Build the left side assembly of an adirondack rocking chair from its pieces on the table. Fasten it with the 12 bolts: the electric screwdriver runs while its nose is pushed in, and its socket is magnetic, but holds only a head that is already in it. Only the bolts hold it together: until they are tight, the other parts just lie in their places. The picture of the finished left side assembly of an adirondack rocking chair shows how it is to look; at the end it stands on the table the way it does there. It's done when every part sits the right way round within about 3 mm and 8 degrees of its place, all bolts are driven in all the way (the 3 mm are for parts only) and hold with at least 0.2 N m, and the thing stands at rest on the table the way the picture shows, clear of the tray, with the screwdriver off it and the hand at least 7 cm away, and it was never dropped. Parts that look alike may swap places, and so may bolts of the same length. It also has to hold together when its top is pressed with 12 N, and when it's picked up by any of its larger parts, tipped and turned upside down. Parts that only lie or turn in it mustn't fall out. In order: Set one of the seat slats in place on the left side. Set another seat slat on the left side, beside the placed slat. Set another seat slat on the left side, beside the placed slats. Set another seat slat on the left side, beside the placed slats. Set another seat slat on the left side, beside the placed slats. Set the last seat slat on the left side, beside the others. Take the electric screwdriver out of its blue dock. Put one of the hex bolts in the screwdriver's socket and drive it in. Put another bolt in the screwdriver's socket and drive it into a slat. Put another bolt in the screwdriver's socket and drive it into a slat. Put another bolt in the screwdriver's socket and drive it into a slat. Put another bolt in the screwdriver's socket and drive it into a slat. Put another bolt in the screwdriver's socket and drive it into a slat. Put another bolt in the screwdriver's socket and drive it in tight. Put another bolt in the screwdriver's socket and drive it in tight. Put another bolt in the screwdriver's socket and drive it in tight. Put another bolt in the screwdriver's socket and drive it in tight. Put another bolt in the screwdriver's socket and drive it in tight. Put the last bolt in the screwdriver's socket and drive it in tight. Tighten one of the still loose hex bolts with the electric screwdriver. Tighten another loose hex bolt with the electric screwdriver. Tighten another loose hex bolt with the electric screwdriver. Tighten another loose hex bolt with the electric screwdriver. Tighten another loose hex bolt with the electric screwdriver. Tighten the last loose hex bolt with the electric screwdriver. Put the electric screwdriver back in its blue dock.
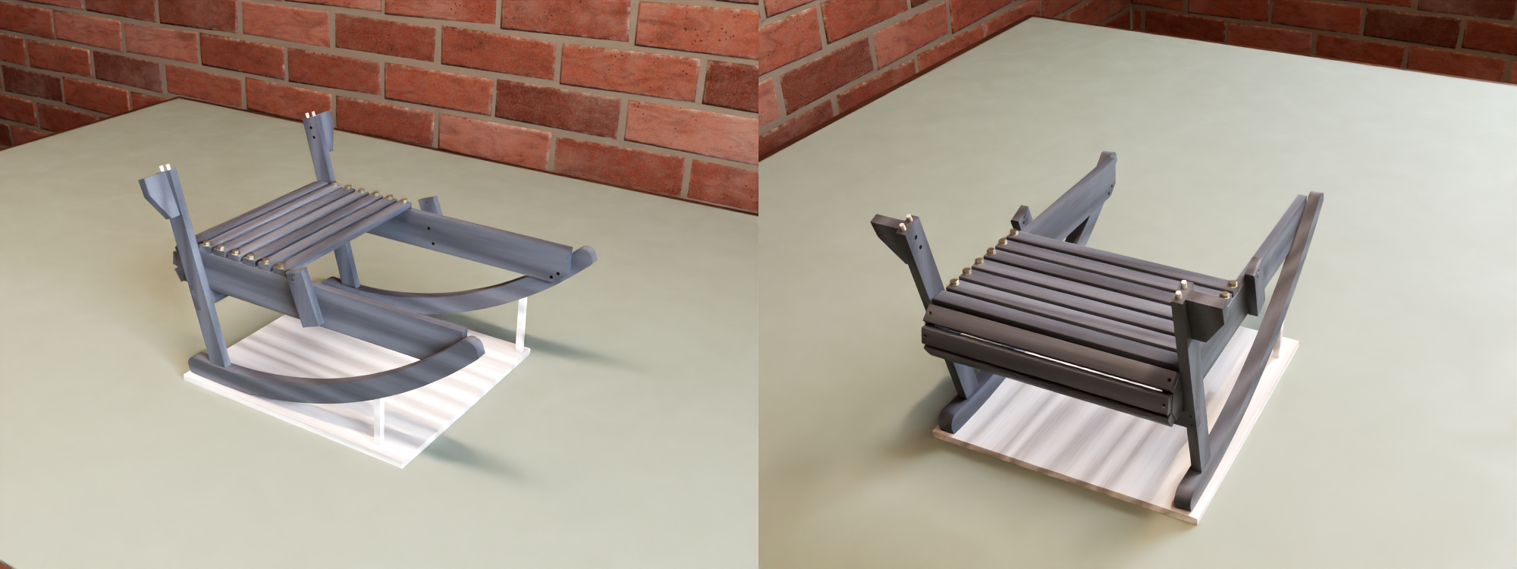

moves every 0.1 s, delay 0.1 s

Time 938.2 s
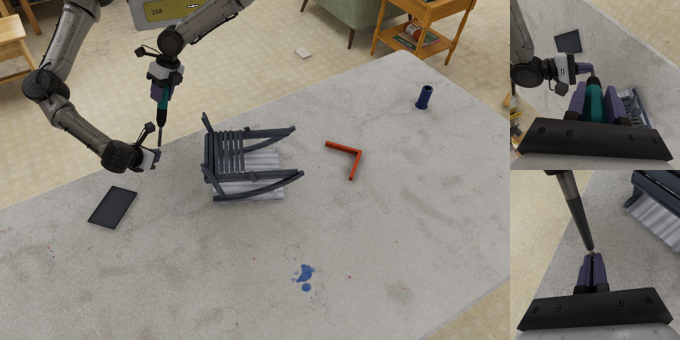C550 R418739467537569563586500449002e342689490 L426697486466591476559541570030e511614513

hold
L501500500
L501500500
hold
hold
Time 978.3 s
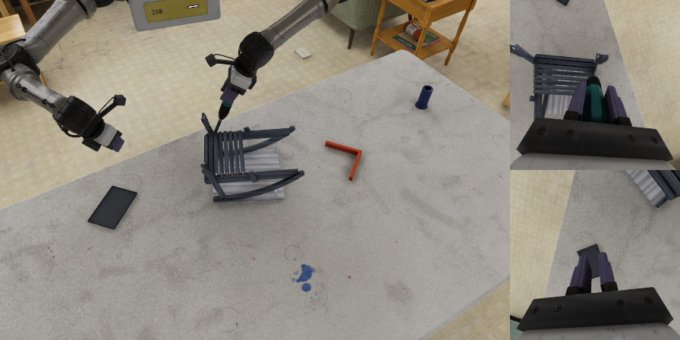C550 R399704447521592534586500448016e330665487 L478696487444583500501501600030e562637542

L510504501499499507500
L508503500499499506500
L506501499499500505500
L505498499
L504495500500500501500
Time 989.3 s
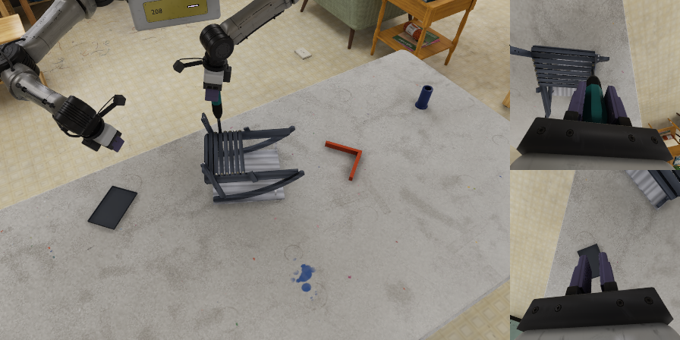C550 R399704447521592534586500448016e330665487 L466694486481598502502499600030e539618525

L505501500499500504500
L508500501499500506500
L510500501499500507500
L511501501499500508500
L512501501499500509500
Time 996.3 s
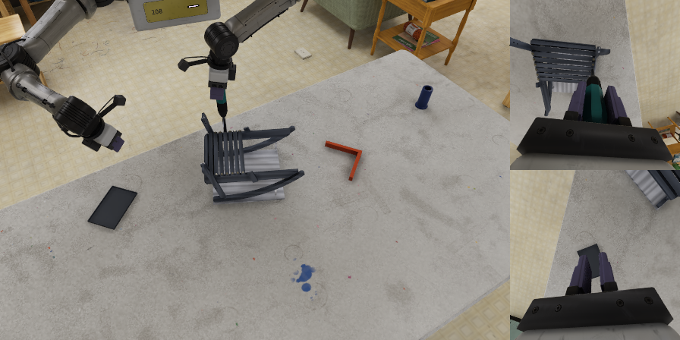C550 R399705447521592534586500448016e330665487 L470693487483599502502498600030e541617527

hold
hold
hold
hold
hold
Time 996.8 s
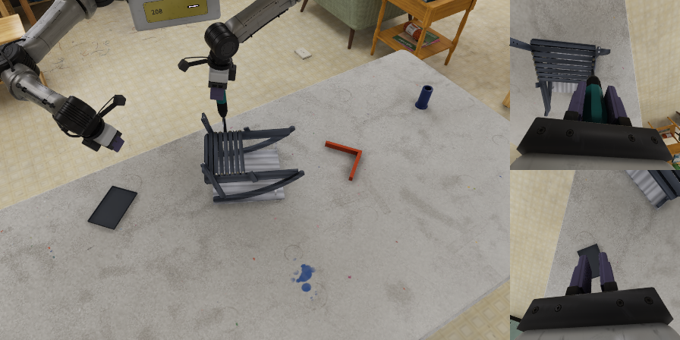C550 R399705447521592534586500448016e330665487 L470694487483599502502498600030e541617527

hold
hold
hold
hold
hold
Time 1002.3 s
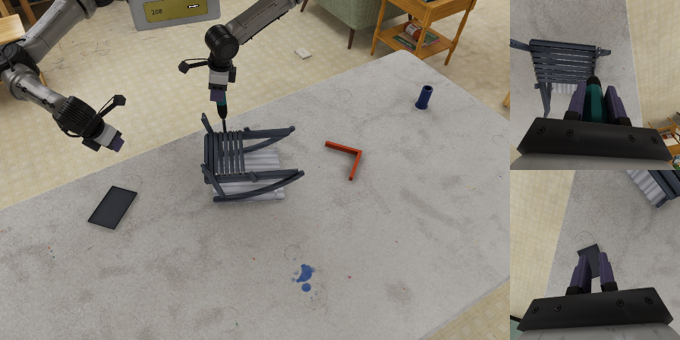C550 R399704447521592534586500448016e330665487 L470695486483598502501499600030e541618526

hold
hold
hold
hold
L500501501
L500499501
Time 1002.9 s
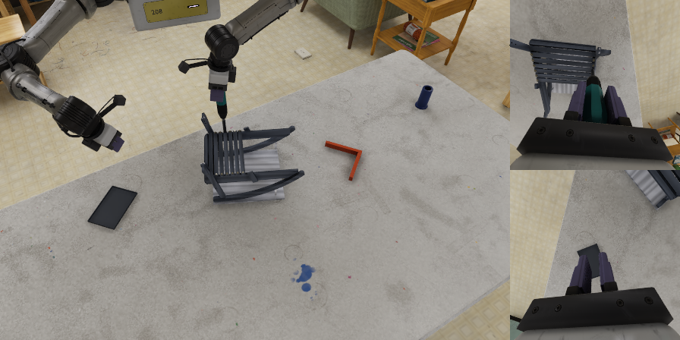C550 R399704447521592534586500448016e330665487 L470695487483598502501499600030e541618527

L500499501
L500500500
L500500500
hold
hold
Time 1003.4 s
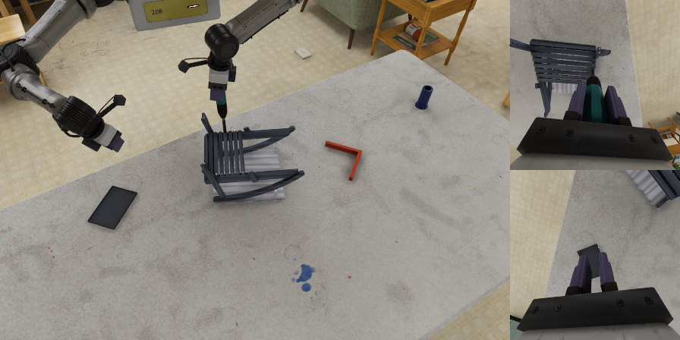C550 R399704447521592534586500448016e330665487 L470694487483598502501499600030e541618527

hold
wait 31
L502500501500500501500
L504500501500500503500
L507500501500500505500
L509500501500500506500e514505510
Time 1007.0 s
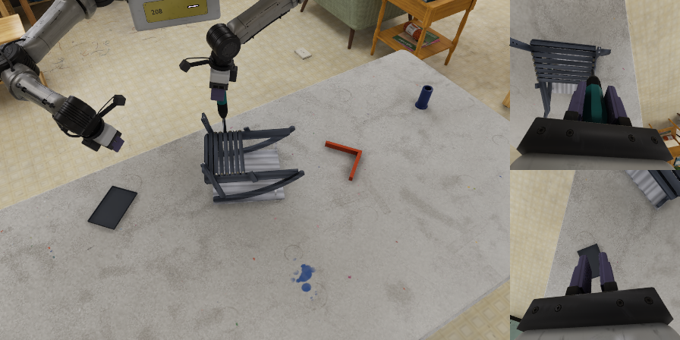C550 R399704447521592534586500448016e330665487 L471694487480598501501499600030e543619528

L511500501500500507500
L512500501499501508500
L513501501499501509500
L514502500500500509500
L514502500500499509500
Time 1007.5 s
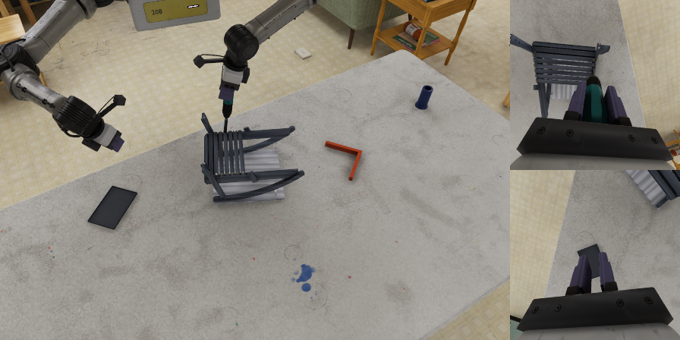C550 R399704447521592534586500448016e330665487 L477694487464593500502501600030e555626537

L513503500500500509500
L513503501499500509500
L511503501499500508500
L511503501499500508500
L512504501500500509500
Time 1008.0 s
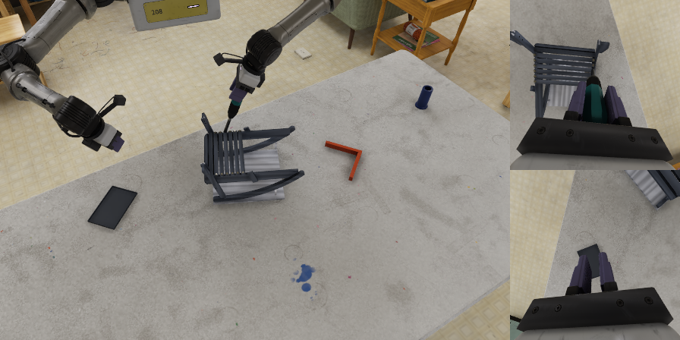C550 R399705447521592534586500448016e330665487 L484696487449586500502502600030e563634544

L511504501500500509500
L510504501500500508500
L507503500500500506500
L505501500500500504500
L504499500500500503500
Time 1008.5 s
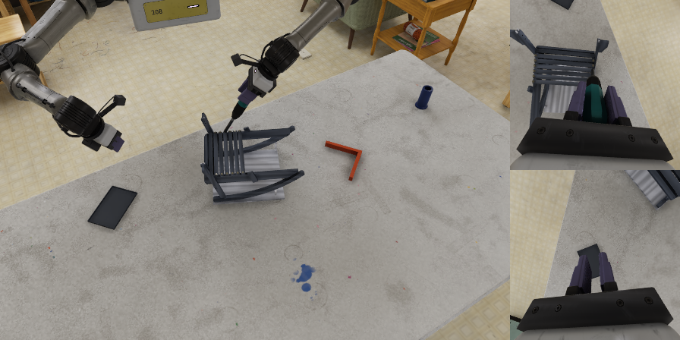C550 R399704447521592534586500448016e330665487 L490698488436577499502503600030e569642551

L504496501
L503492501500500499500
L501487500500500496500
L495484499500500492500e493478492
L488483499501500487500
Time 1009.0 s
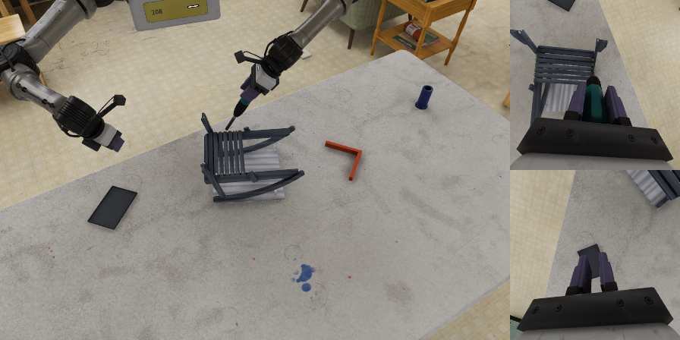C550 R399705448521592534586500448016e330665487 L491694488438578499501502600030e568638551

L480483499501500482500
L474483498501500478500
L473486497501500478500
L477490497501500481500
L483494498501500486500
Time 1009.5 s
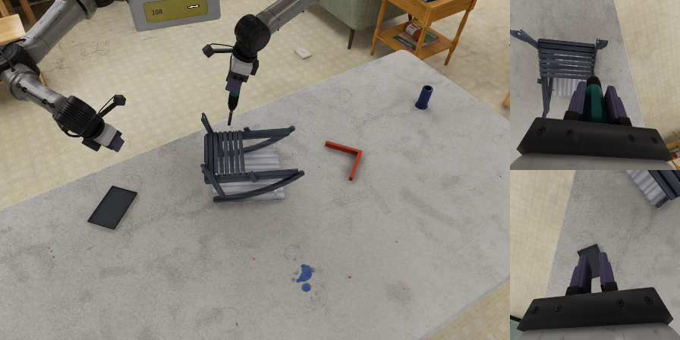C550 R399704447521592534586500448016e330665487 L479686487470595501502500600030e551618536

L488497499501500491500
L493498499500500495500
hold
L500499500
hold
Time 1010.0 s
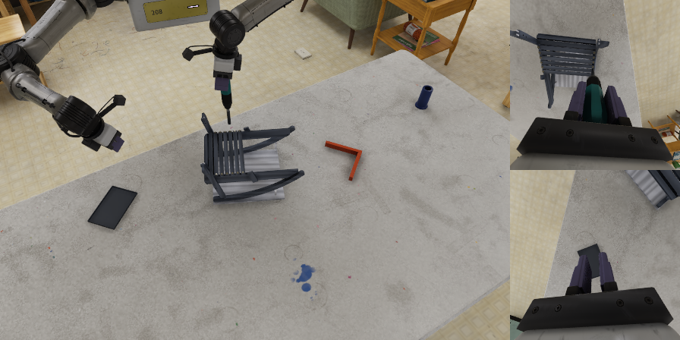C550 R399704447521592534586500448016e330665487 L474685487482598501502499600030e545615532

hold
hold
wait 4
L500499500501500499500
hold
L500499500500500500500
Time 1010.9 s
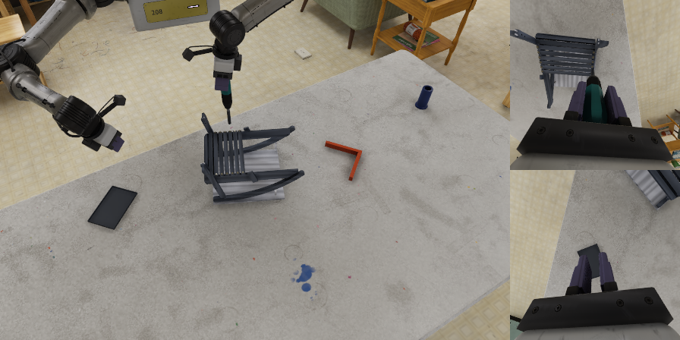C550 R399705447521592534586500448016e330665487 L474685487483599503502498600030e545615531

Le499496501
hold
hold
hold
hold
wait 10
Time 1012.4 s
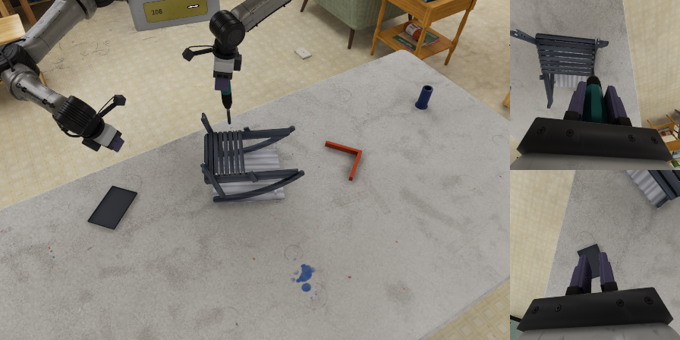C550 R399705447521592534586500448016e330665487 L474685487483598502502498600030e545614531

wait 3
L501500499
L500503499
L500507499
L499511499
L499512499
L500511499
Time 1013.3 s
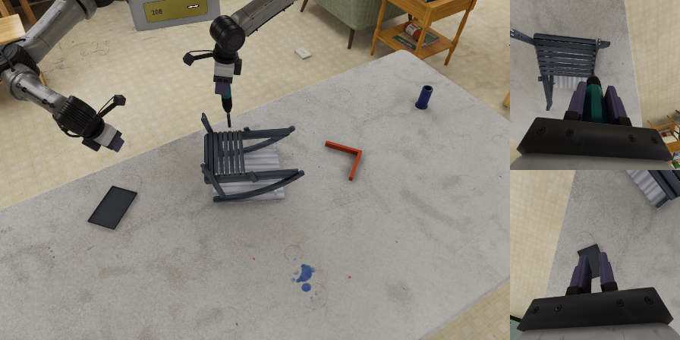C550 R399705447521592534586500448016e330665487 L474689486483598502502498600030e545616530

L501509500
L500506500
L500503500
L500501500
hold
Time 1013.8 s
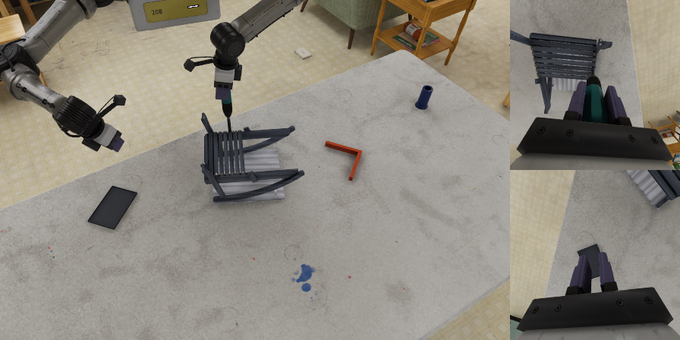C550 R399705447521592534586500448016e330665487 L474694486483598502502498600030e544618529

L501500500
hold
L500500500
hold
hold
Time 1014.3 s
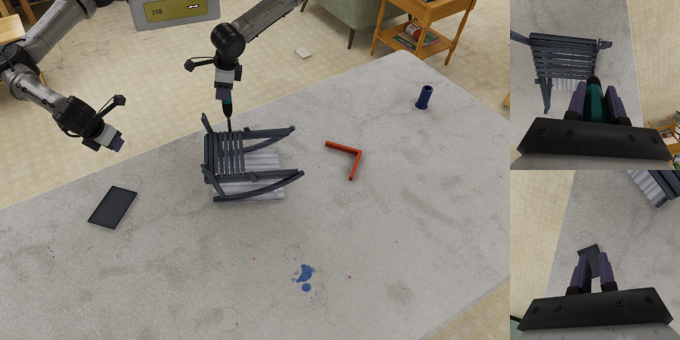C550 R399705447521592534586500448016e330665487 L474694486483598502502498600030e544618529

L500500499
hold
L501501500
hold
L500501501
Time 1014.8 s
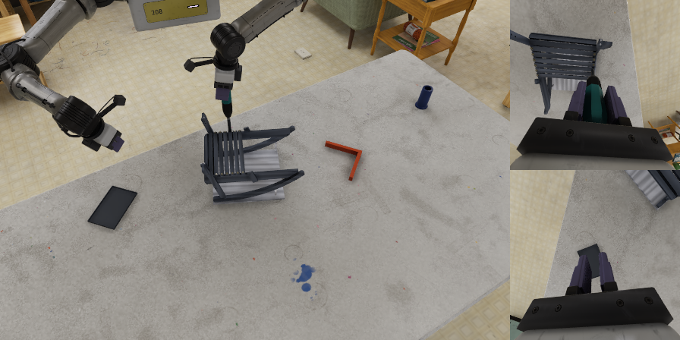C550 R399704447521592534586500448016e330665487 L474694486482598502502498600030e545619529

hold
hold
hold
hold
hold
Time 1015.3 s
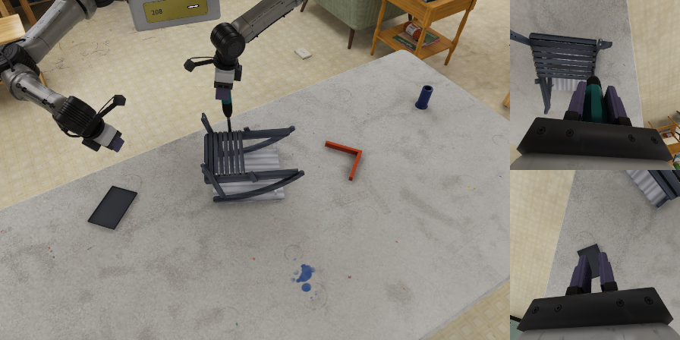C550 R399705447521592534586500448016e330665487 L474694486483598502502498600030e544618529

hold
hold
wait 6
L500503500
L500504500
L500505500
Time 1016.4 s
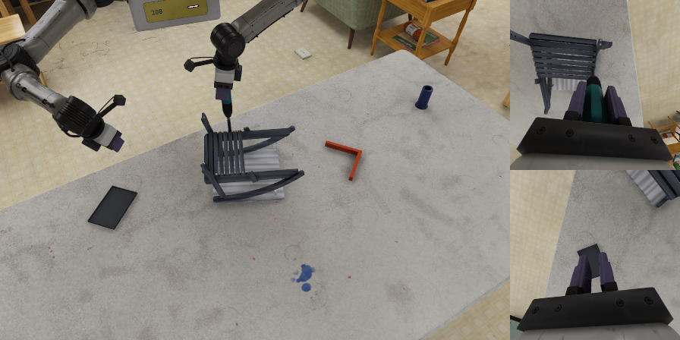C550 R399704447521592534586500448016e330665487 L474694486483598502502498600030e544619529

L500505500
hold
L501504500
hold
hold
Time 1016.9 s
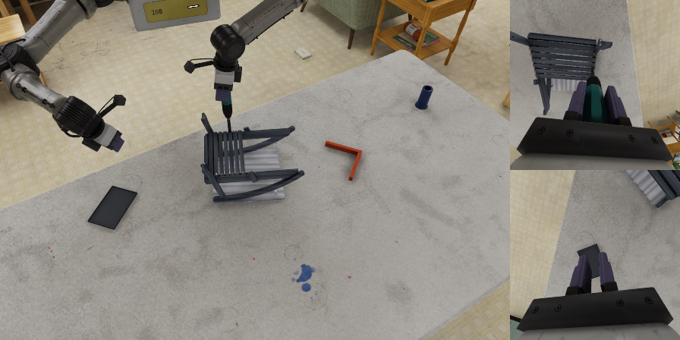C550 R399705447521592534586500448016e330665487 L474695486483598503502497600030e544619529

hold
hold
L501503499
hold
hold
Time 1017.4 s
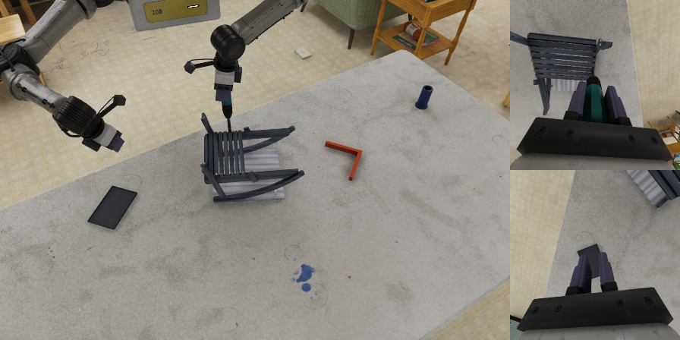C550 R399705447521592534586500448016e330665487 L474695486482598503501497600030e544619529

L500503500
hold
hold
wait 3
L500501499
L500499499
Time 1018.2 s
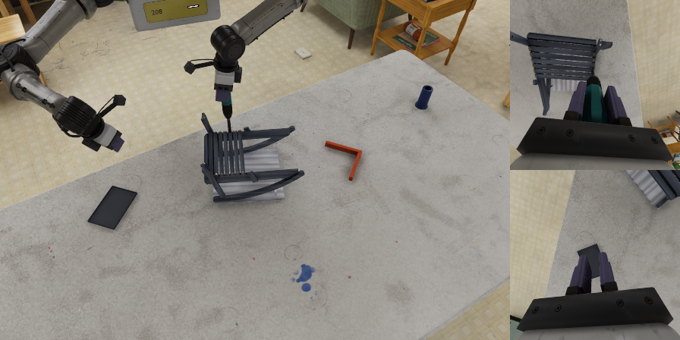C550 R399705447521592534586500448016e330665487 L474695486483598503502497600030e544619528

L500498500
hold
hold
hold
hold
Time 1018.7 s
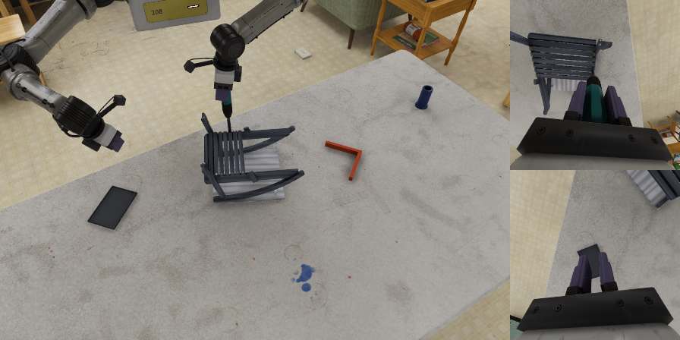C550 R399704447521592534586500448016e330665487 L474694487483598503502498600030e544619529

hold
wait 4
L503500500499500502500
L505500500499500503500
L507501501499500505500
L509501501499500506500
